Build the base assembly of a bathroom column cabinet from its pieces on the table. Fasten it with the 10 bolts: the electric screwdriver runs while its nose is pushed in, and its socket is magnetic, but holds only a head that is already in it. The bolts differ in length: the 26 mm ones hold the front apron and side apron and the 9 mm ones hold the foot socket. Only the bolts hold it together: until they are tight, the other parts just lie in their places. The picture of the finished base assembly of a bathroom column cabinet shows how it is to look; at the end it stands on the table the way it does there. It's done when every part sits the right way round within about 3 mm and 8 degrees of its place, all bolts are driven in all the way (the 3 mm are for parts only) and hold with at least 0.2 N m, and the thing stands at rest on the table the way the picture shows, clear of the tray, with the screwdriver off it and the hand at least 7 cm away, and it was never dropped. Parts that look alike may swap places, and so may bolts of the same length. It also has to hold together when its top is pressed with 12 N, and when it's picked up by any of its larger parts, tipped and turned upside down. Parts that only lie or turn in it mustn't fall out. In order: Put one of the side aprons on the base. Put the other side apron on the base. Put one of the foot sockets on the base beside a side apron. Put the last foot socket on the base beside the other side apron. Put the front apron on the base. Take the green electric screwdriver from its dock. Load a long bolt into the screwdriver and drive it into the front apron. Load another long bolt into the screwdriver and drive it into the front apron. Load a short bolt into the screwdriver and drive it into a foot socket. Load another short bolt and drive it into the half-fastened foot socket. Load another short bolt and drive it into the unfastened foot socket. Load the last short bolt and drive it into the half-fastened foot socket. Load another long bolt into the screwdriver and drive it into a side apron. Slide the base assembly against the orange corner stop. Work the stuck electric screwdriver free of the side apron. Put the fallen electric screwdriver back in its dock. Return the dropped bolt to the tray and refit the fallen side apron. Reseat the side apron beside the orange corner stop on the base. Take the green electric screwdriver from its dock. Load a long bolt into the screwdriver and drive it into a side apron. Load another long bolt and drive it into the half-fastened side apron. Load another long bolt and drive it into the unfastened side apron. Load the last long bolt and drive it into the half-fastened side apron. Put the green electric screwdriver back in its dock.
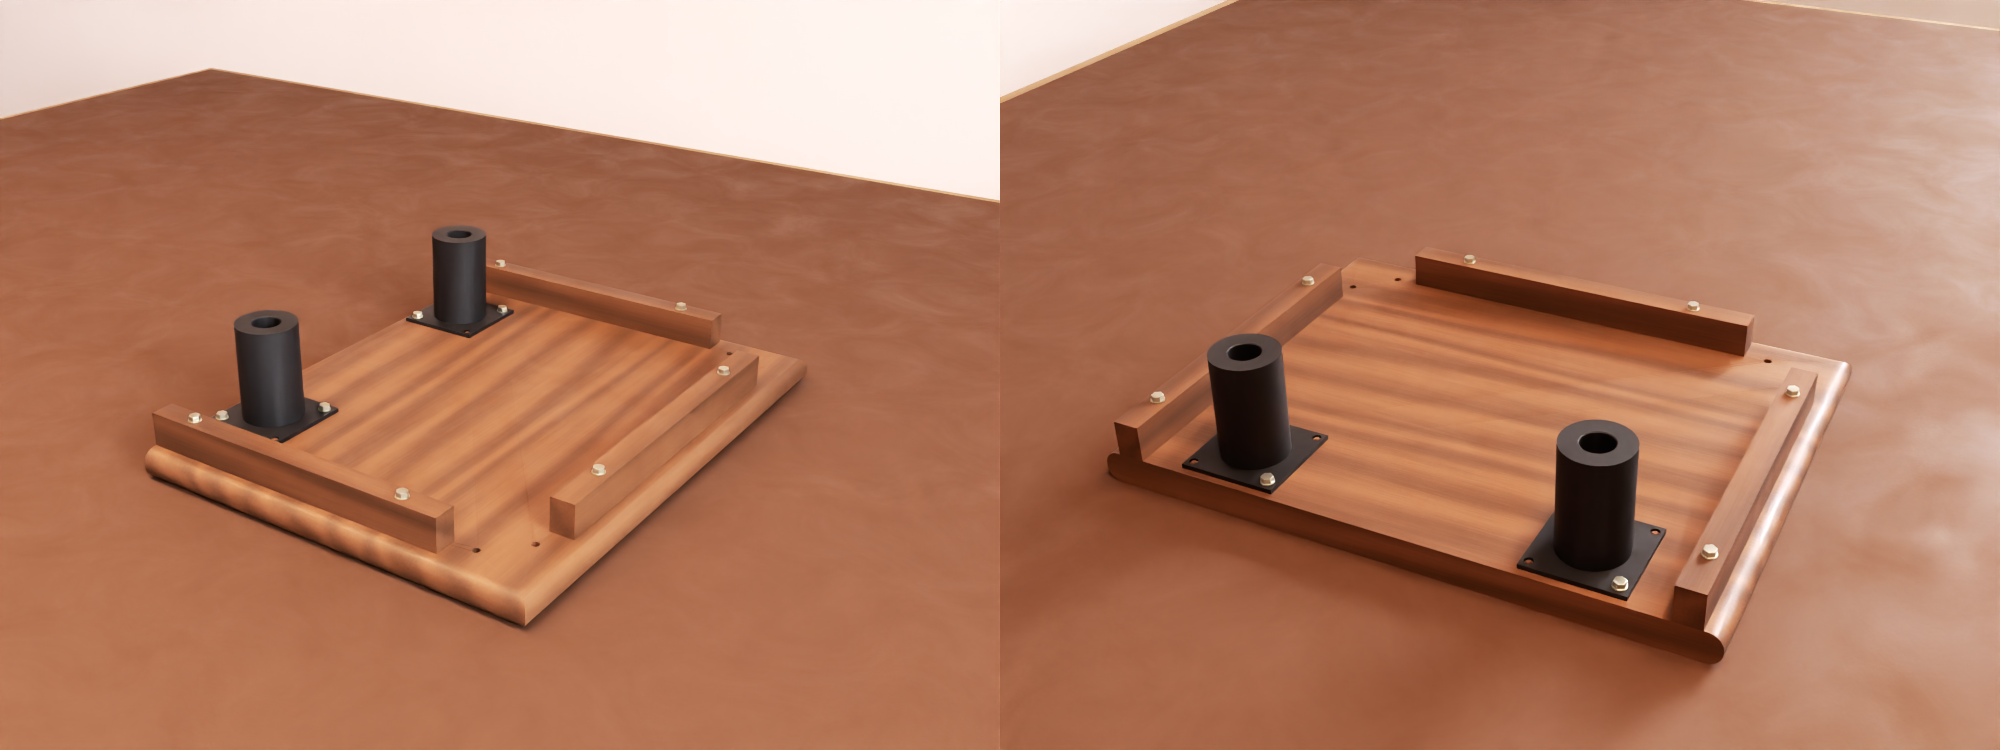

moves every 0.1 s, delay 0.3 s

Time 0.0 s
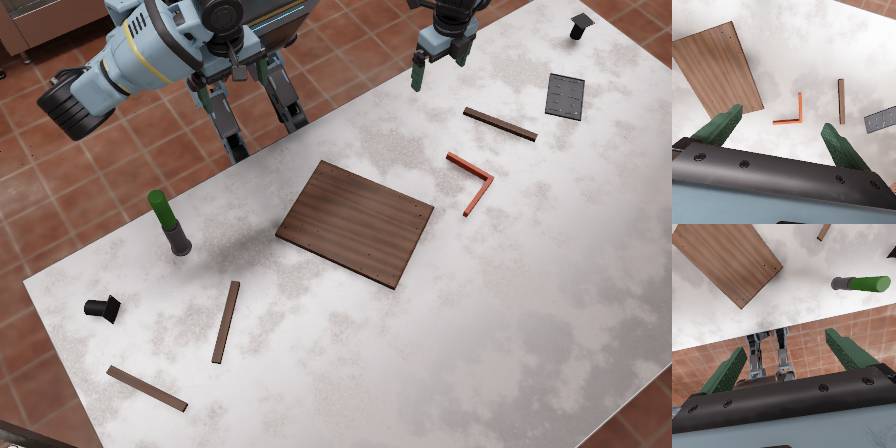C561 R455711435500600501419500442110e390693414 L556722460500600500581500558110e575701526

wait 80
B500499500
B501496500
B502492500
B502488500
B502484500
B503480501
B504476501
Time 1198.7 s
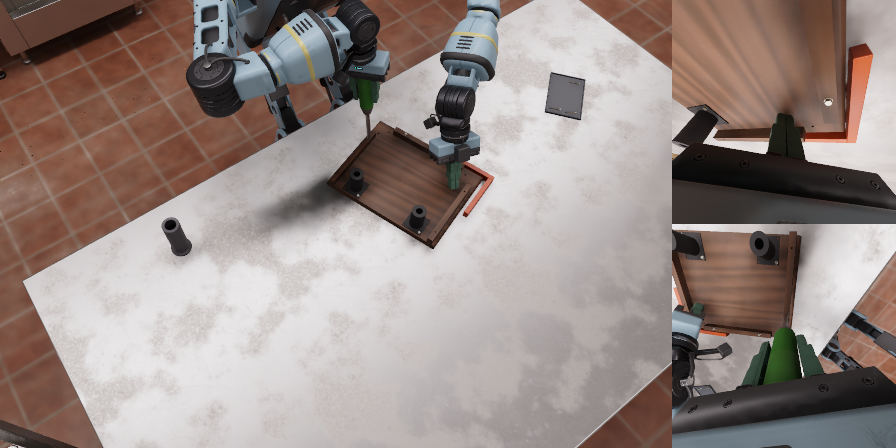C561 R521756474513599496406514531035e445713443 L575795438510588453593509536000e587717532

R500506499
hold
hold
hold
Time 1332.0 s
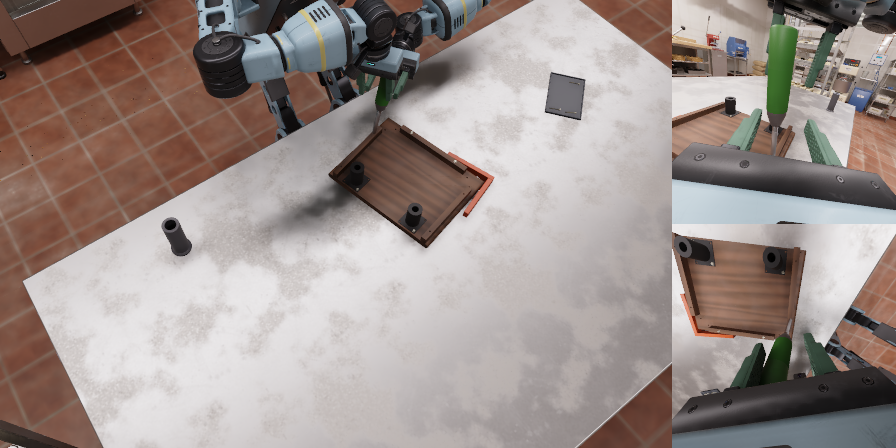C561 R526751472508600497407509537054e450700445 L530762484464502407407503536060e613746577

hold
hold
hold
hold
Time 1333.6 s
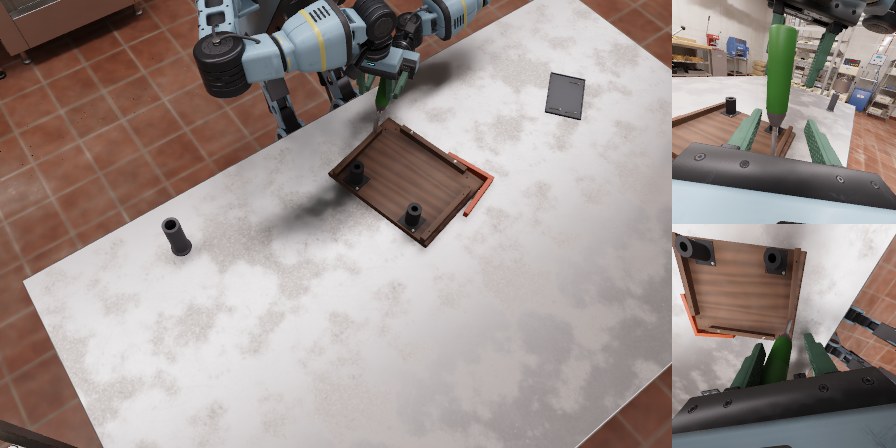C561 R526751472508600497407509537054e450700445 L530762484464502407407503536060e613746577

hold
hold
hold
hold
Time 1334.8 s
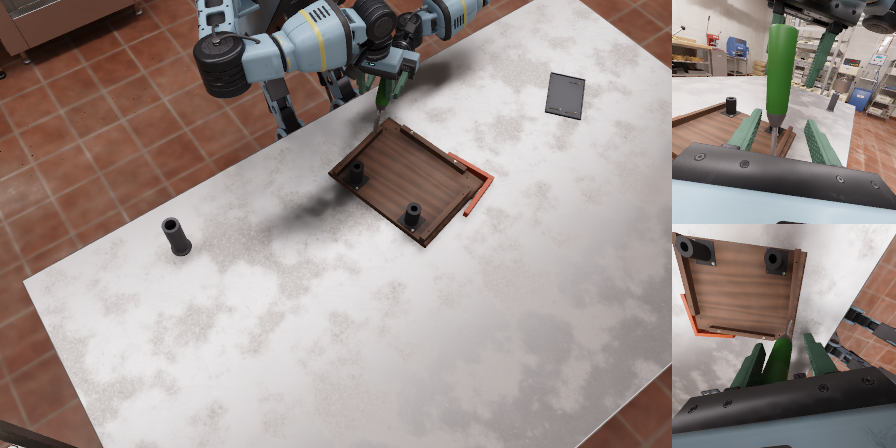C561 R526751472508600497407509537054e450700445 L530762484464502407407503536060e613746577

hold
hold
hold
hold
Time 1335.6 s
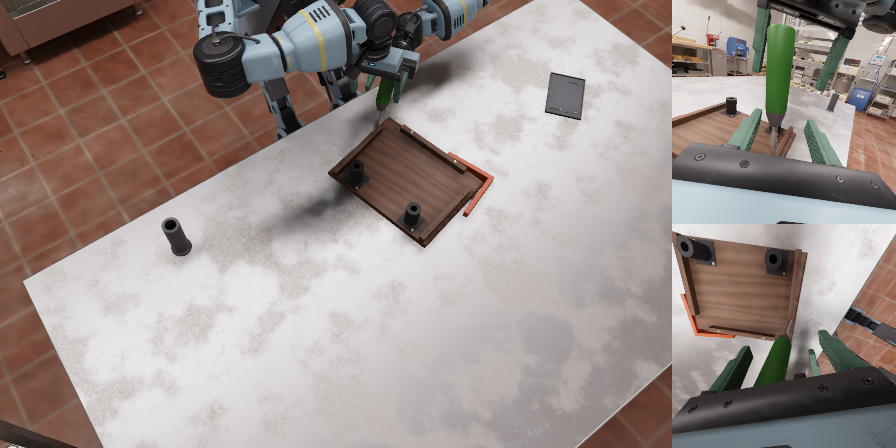C561 R526751472508600497407509537092e450700445 L530762484464502407407503536060e613746577

R509499508502500508500
R510500509502500509500
R509503508501500508500
R506507505501500506500e516498505
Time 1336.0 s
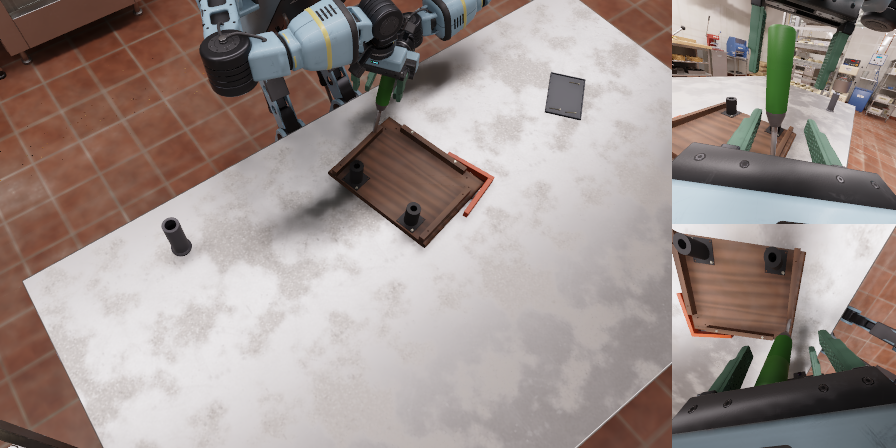C561 R528750474502600499407502537092e457699446 L530762484464502407407503536060e613746577

R502511502
R500511501
R498510500
R499505500
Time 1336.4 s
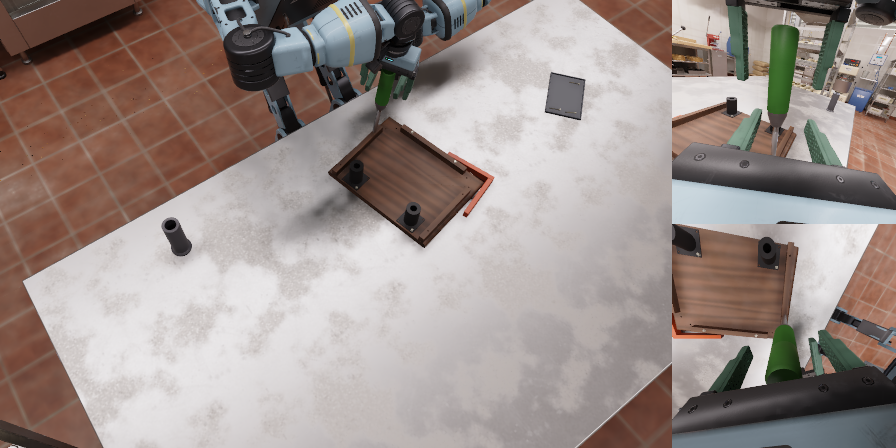C561 R531752477491600501407491537092e464699449 L530761484464501407407503536060e612745578

R500502500
hold
hold
hold
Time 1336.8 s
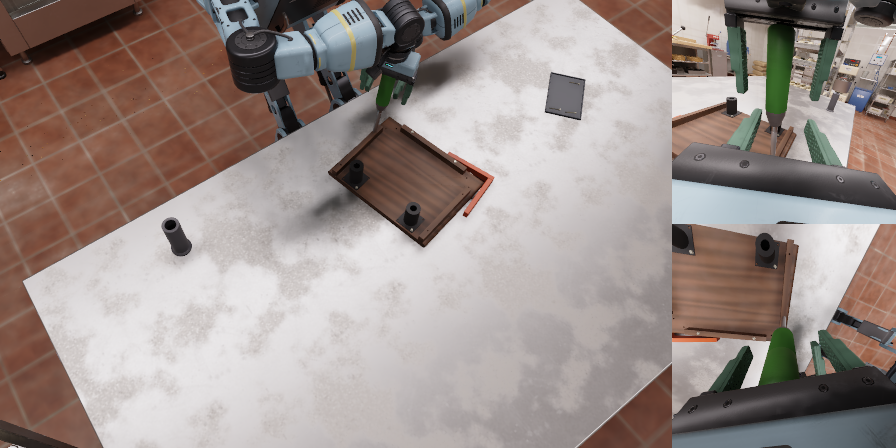C561 R531756477491600501407491537092e464700448 L530762484464502407407503536060e612745578

hold
hold
hold
hold
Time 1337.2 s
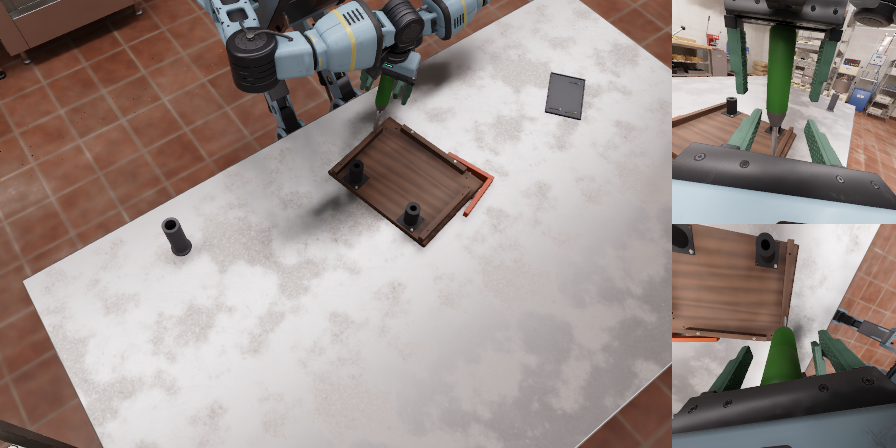C561 R531756477491600501407492537092e464700448 L530762484464502407407503536060e612745578

hold
hold
hold
hold
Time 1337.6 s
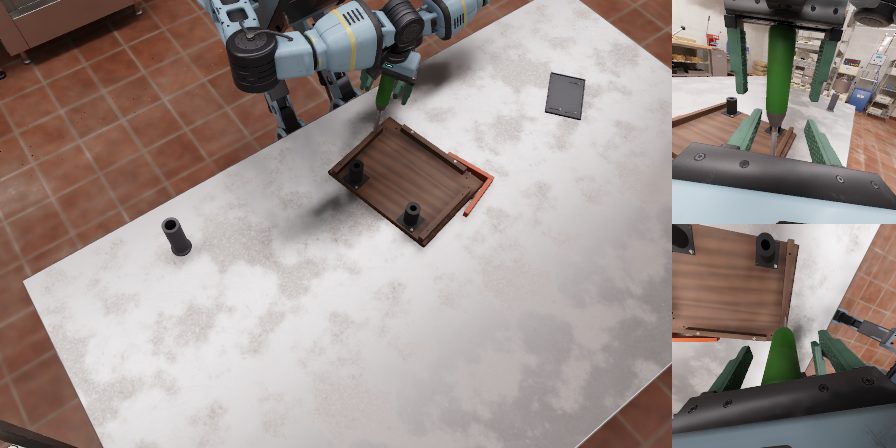C561 R531756477491600501407492537092e464700448 L530762484464502407407503536060e612745578

hold
hold
hold
hold
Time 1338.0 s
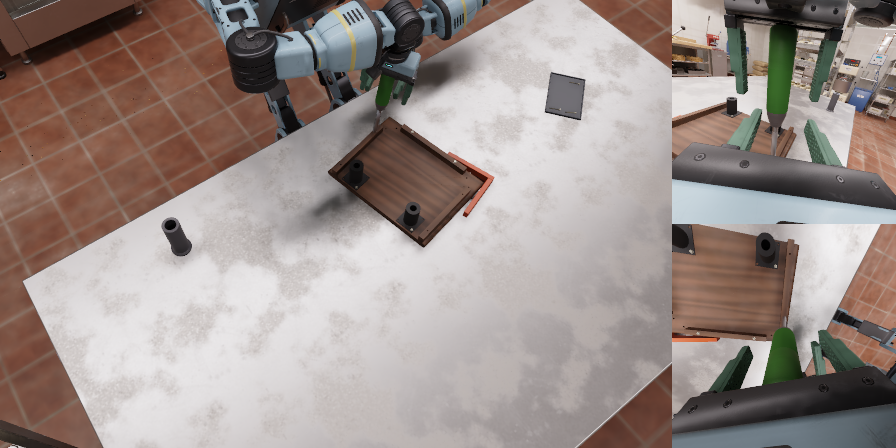C561 R531756477491600501407492537092e464700448 L530762484464502407407503536060e612745578

hold
hold
hold
hold
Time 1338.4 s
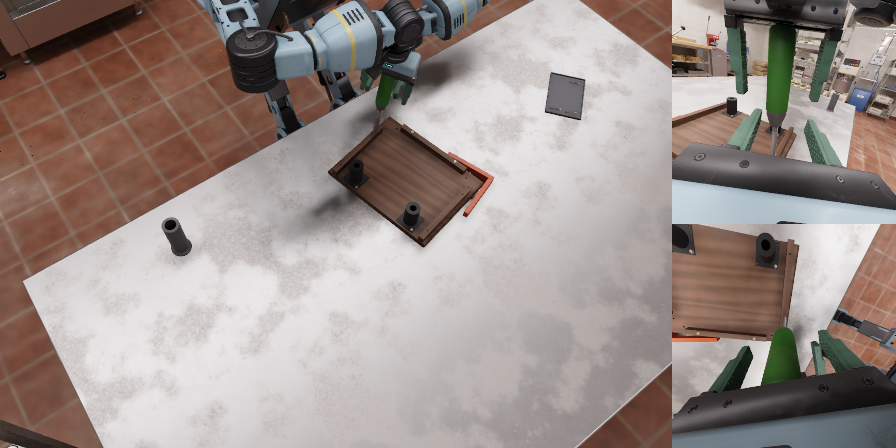C561 R531756477491600501407492537092e464700448 L530762484464502407407503536060e612745578

hold
hold
hold
hold
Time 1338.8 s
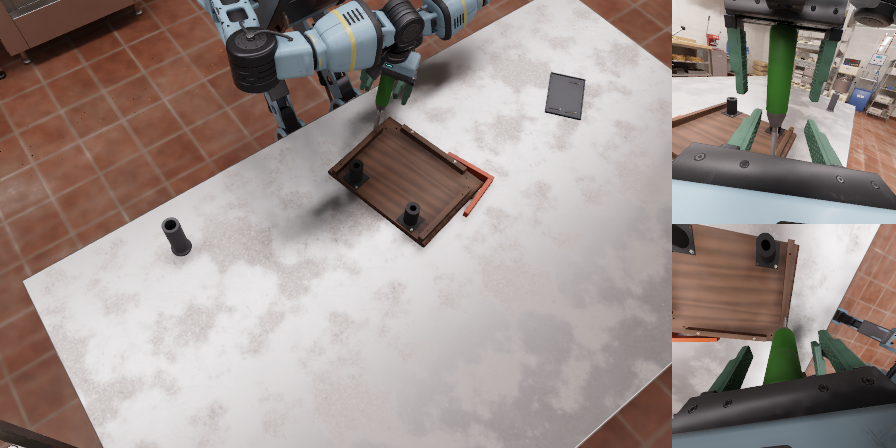C561 R531756477491600501407492537092e464700448 L530762484464502407407503536060e612745578

hold
hold
hold
hold
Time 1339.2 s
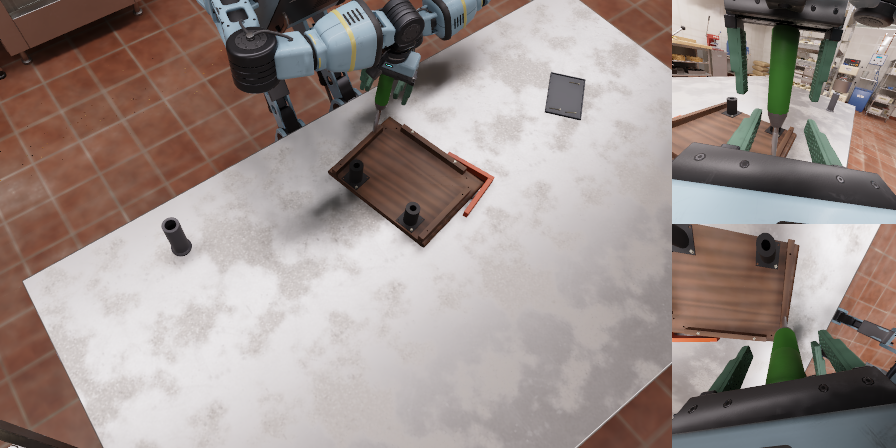C561 R531756477491600501407492537092e464700448 L530762484464502407407503536060e612745578

hold
hold
hold
hold
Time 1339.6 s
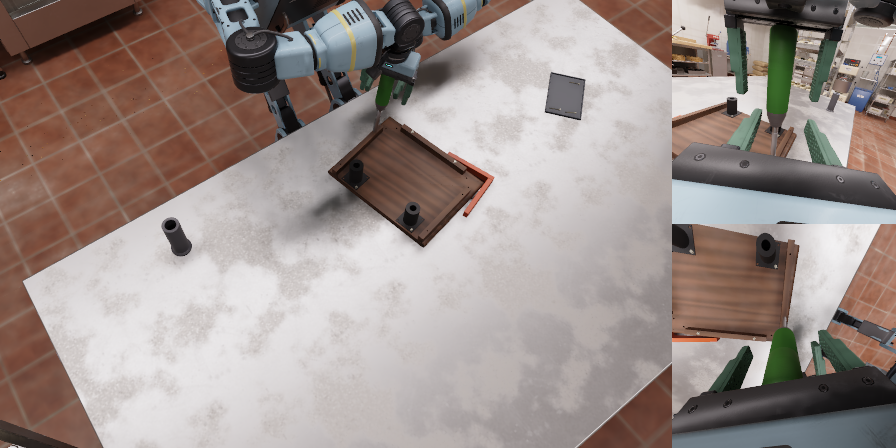C561 R531756477491600501407492537092e464700448 L530762484464502407407503536060e612745578

hold
hold
hold
hold
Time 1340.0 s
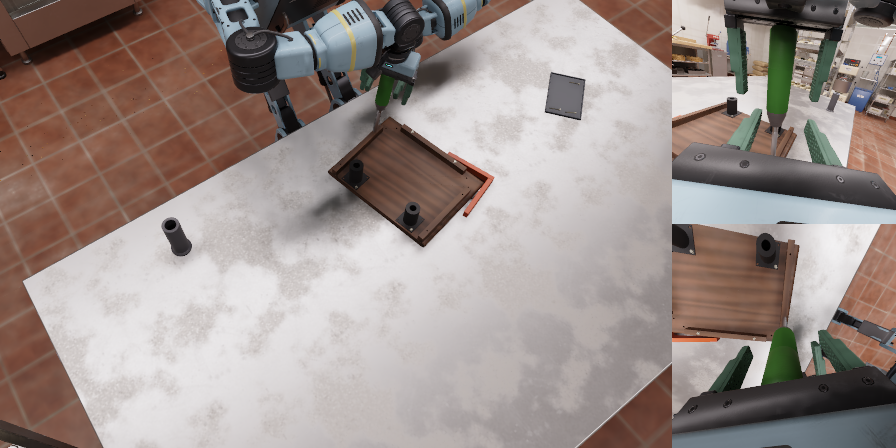C561 R531756477491600501407492537092e464700448 L530762484464502407407503536060e612745578

hold
hold
hold
hold
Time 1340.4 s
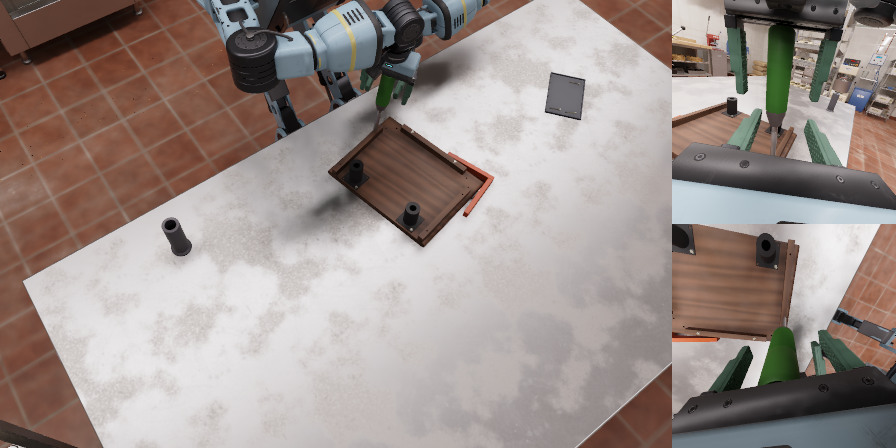C561 R531756477491600501407492537092e464700448 L530762484464502407407503536060e612745578

hold
R500500500500500500468
R500501500
R500502500
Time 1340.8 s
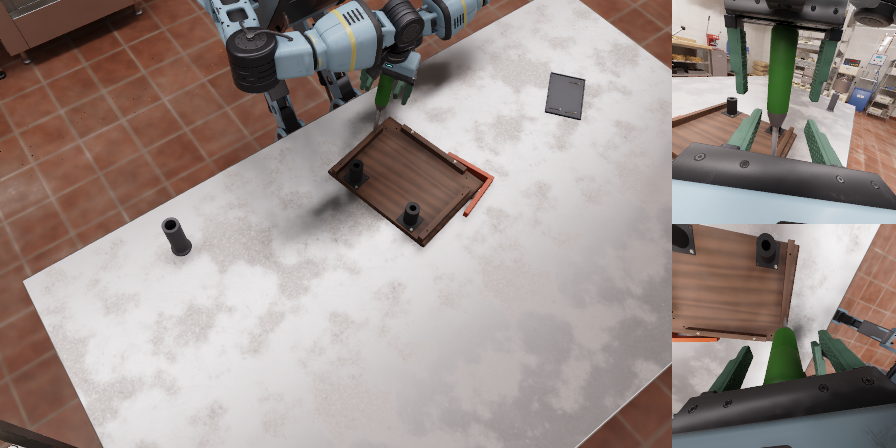C561 R531756477491600501407492537092e464700448 L530762484464502407407503536060e612745578

R500502500
R501502499
hold
R500500500
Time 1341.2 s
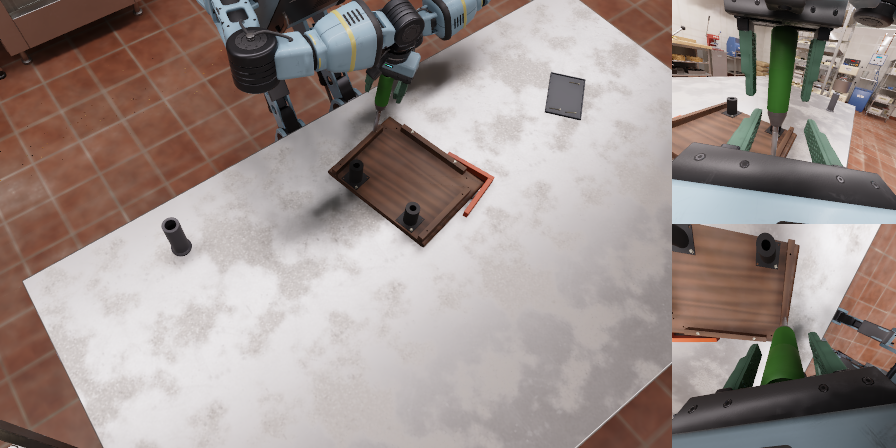C561 R531756477491600501407492537060e464701448 L530762484464502407407503536060e612745578

hold
hold
hold
hold
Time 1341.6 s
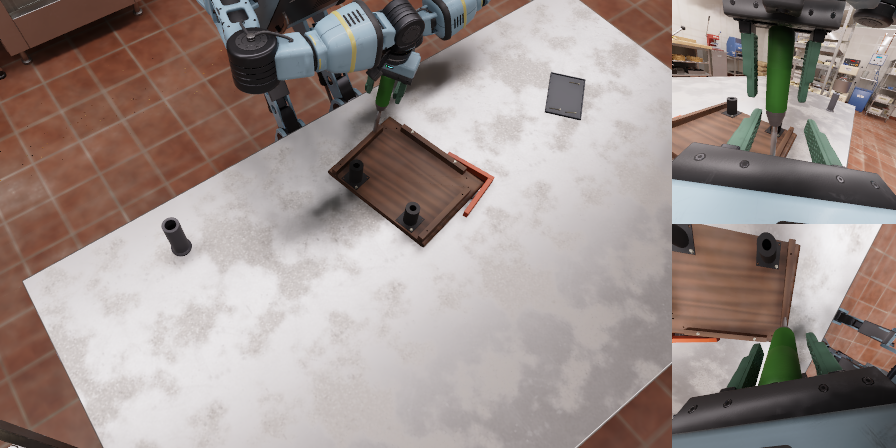C561 R531757477491600501407492537060e464701448 L530762484464502407407503536060e612745578

R500500500500500500460
R500500500500500500460
R500500500500500500460
R500500500500500500460
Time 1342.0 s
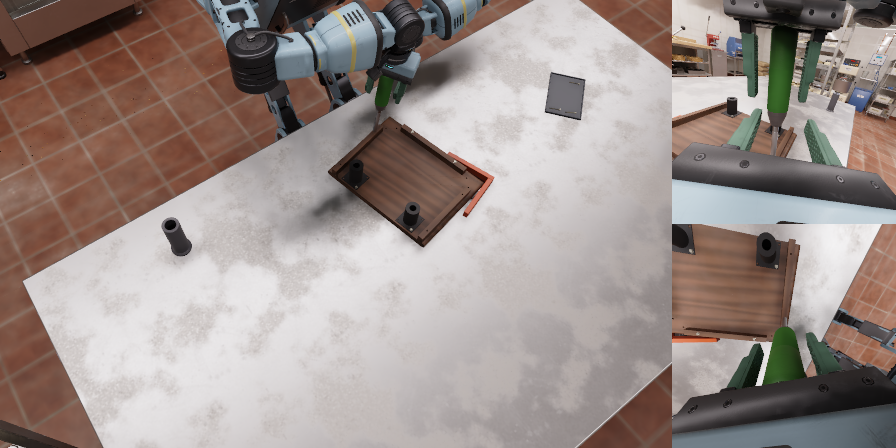C561 R531757476491600501407492537060e464701448 L530762484464502407407503536060e612745578

R500500500500500500490
R500500499499500500490
R500500499499500500490
hold
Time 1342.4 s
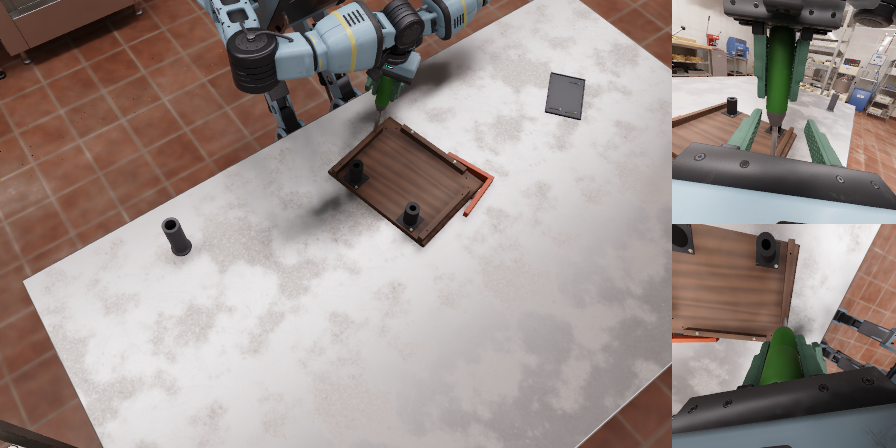C561 R531756477491600501407491537034e464701448 L530762484464502407407503536060e612745578

hold
hold
hold
hold
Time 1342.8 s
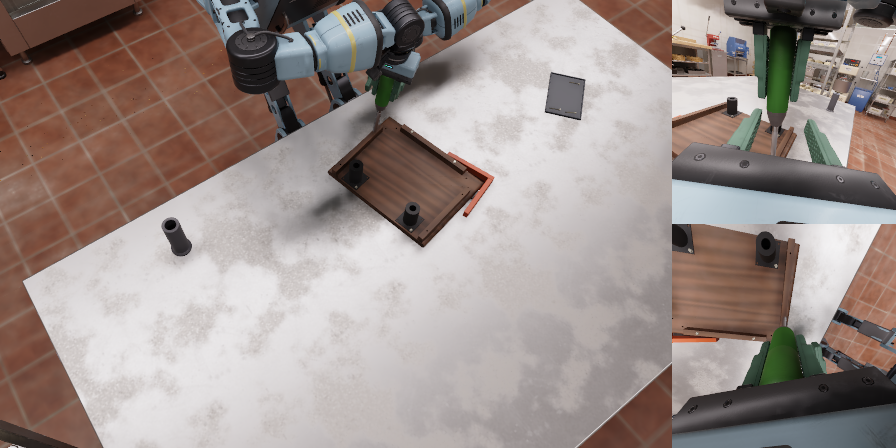C561 R531756477491600501407492537034e464701448 L530762484464502407407503536060e612745578

hold
hold
hold
hold
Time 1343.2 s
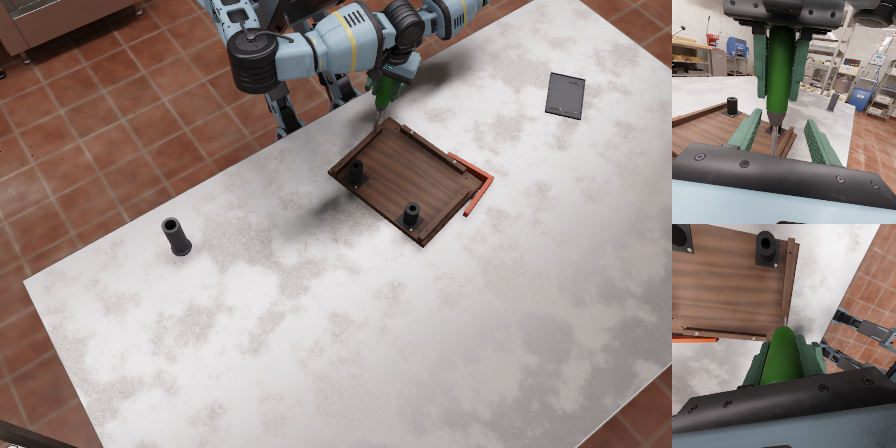C561 R531757477491600501407491537033e464701448 L530762484464502407407503536060e612745578

hold
hold
R501499499
hold
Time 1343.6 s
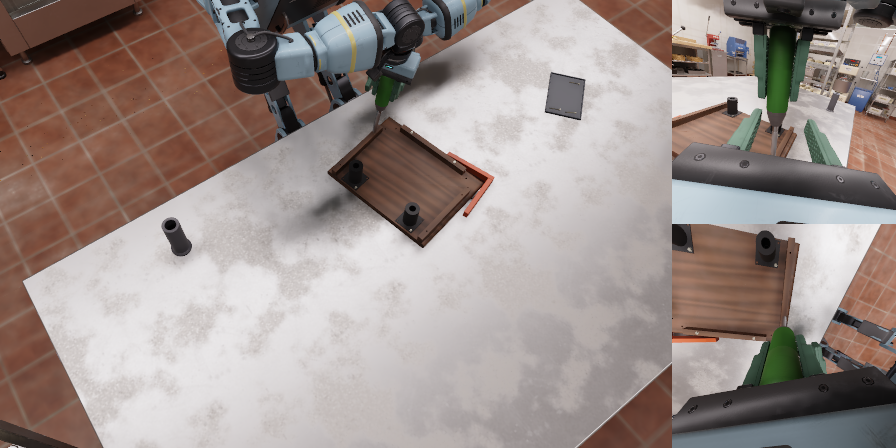C561 R531757477491600501407491537033e464701448 L530762484464502407407503536060e612745578

hold
hold
hold
hold
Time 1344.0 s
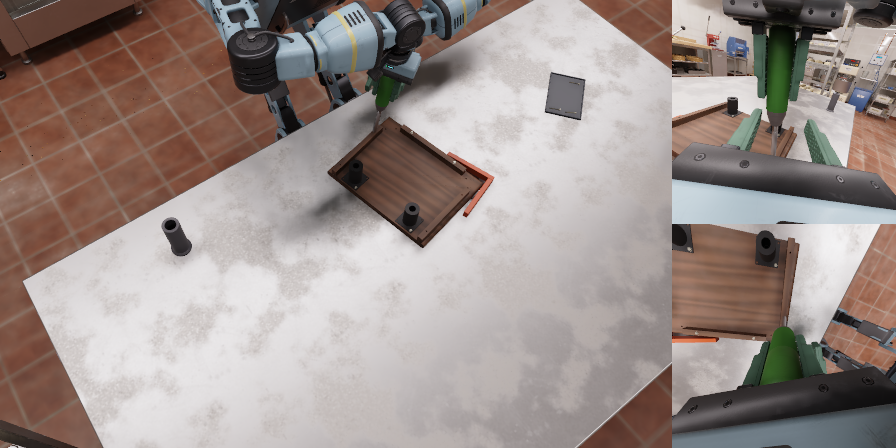C561 R531756477490600502408490537033e464701448 L530762484464502407407503536060e612745578

hold
hold
hold
hold
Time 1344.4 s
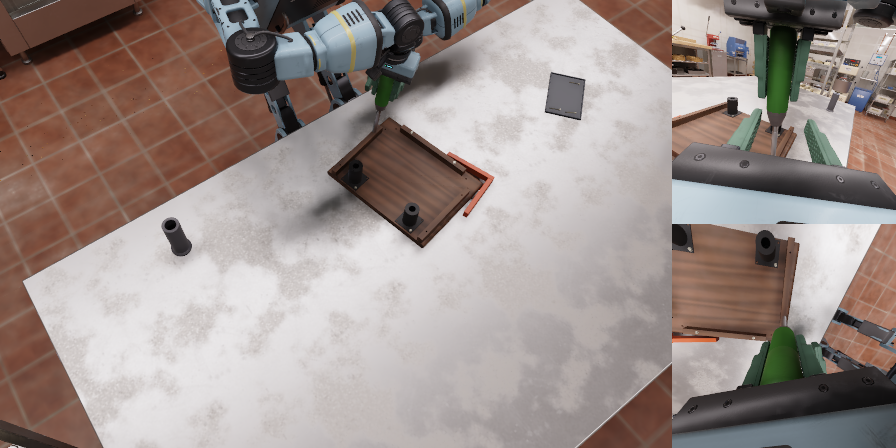C561 R531756477491600501407491537033e464701448 L530762484464502407407503536060e612745578

R501500499
hold
hold
hold
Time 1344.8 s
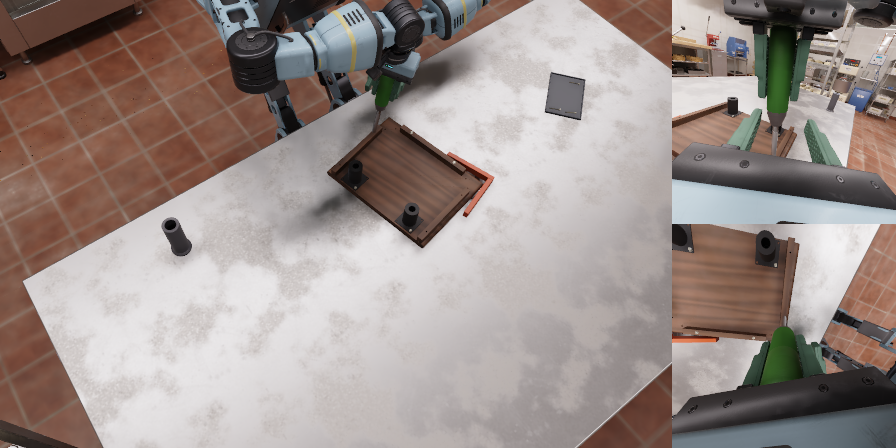C561 R531756477490600501407491537033e464701448 L530762484464502407407503536060e612745578

hold
hold
hold
hold
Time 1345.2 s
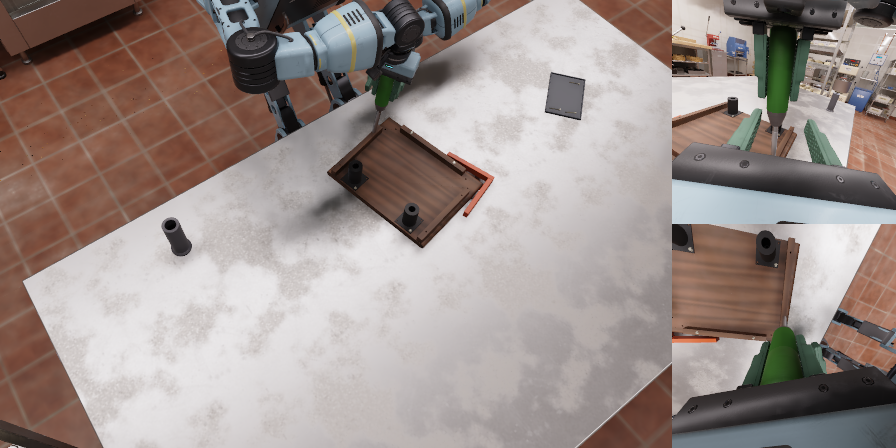C561 R531756477491600501407491537033e464701448 L530762484464502407407503536060e612745578

hold
hold
hold
hold
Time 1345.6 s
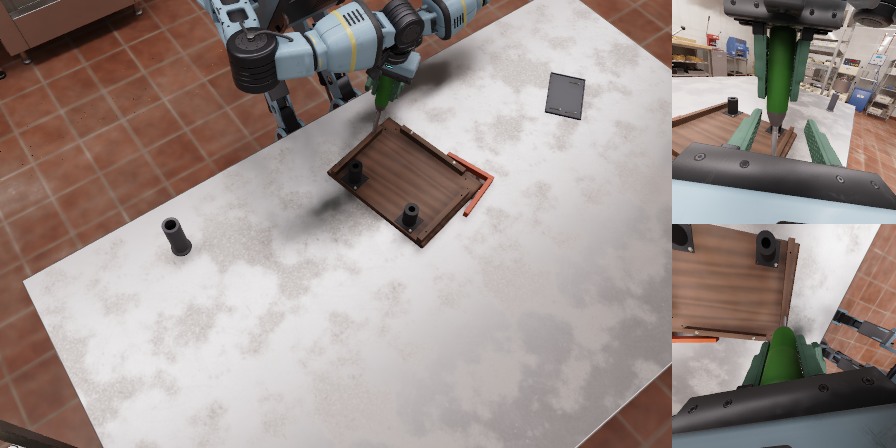C561 R531756477491600501407491537033e464701448 L530762484464502407407503536060e612745578

R499499500499500498500
R498500500499500497500
R498499500500500497500
R498499499500500497500
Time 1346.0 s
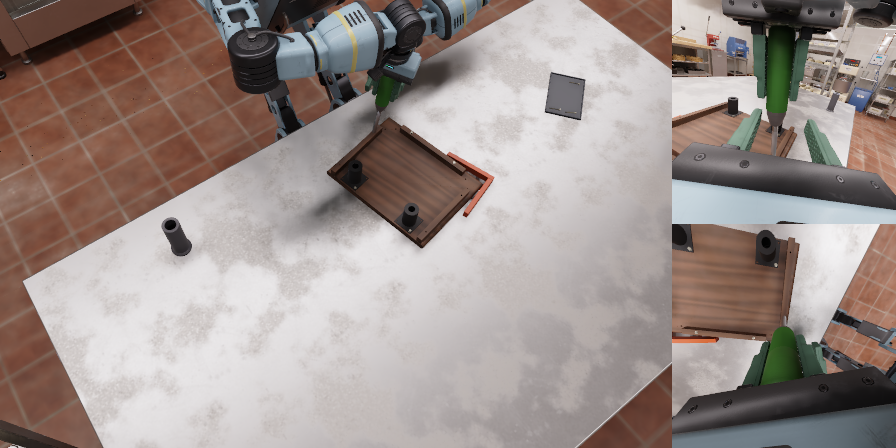C561 R531756477491600501407491537033e464701448 L530762484464502407407503536060e612745578

R498500499500500497500
R498500500499500497500
R497500500499500496500
R497500500499500495500
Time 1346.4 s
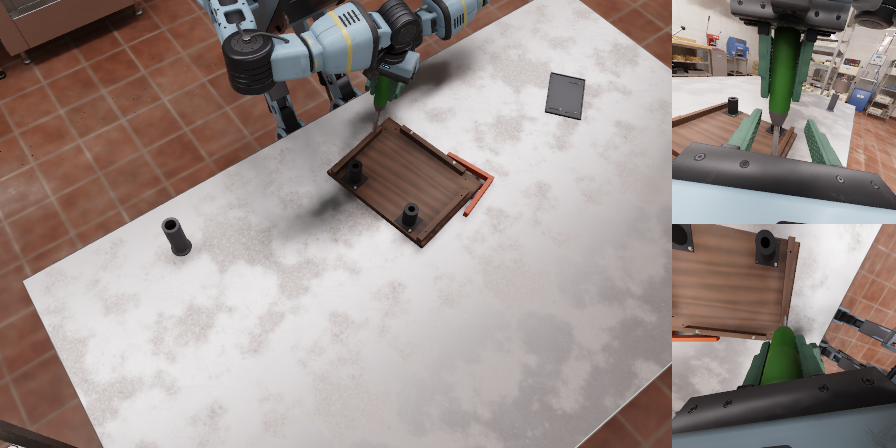C561 R529756477494600501407494537033e461701447 L530762484464502407407503536060e612745578

R497502500499500495500
R498502499499500494500
hold
R500501498
